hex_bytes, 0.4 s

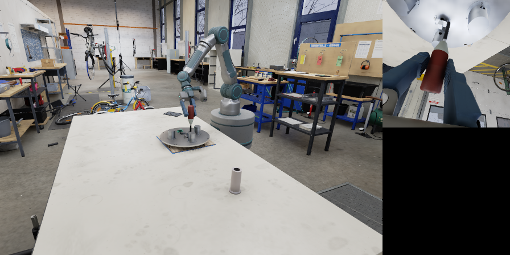R 19 353 1240, 25 77 -59, 92 0 39, 37. Base. Camera 530, 0 33 94, 100 -1 0

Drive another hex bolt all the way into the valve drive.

80F809815800800800B1E800800800
